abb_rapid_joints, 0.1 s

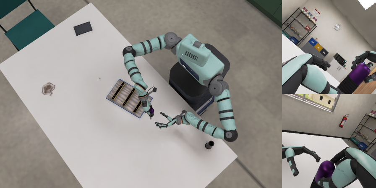R joints 102 46 -62 95 112 -67 56, 529 54 269, -22 29 -93, 74 67 3, 17, tips 13 19 104, 13 59 106, 5 38 53. L joints 60 76 -72 134 117 57 11, 508 118 212, 38 -92 7, -92 -39 -7, 67, tips 13 -2 106, 17 -81 107, 4 -81 105. Torso joints 166. Base. Camera 833 428 1909, -19 -29 -94, -76 64 -5
T_ROB_R: MoveAbsJ [101.7,45.8,-62.4,95.0,111.6,-67.5,56.2], vmax, fine, tool0;
T_ROB_R: g_MoveTo 17.2;
T_ROB_R: Set_thumb [12.5,18.7,104.3];
T_ROB_R: Set_index [12.9,59.4,105.5];
T_ROB_R: Set_middle [5.2,37.5,53.0];
T_ROB_L: MoveAbsJ [59.6,76.1,-72.1,133.6,116.9,57.0,11.0], vmax, fine, tool0;
T_ROB_L: g_MoveTo 66.7;
T_ROB_L: Set_thumb [13.0,-1.8,106.2];
T_ROB_L: Set_index [17.3,-81.2,106.6];
T_ROB_L: Set_middle [3.6,-81.1,105.4];
Set_torso [166.0];
Set_base [0.0,0.0,0.0];

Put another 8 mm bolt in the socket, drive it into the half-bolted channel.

T_ROB_R: MoveAbsJ [101.7,45.9,-62.4,95.2,111.6,-67.5,56.3], vmax, fine, tool0;
T_ROB_R: g_MoveTo 2.5;
T_ROB_R: Set_thumb [16.7,52.6,90.4];
T_ROB_R: Set_index [18.6,25.9,90.4];
T_ROB_L: MoveAbsJ [59.3,73.8,-72.6,133.8,117.0,59.5,7.0], vmax, fine, tool0;
T_ROB_L: g_MoveTo 54.2;
T_ROB_L: Set_thumb [13.0,-4.9,105.7];
T_ROB_L: Set_index [17.3,-78.8,107.0];
T_ROB_L: Set_middle [3.6,-80.7,105.5];
Set_base [0.0,0.2,0.0];
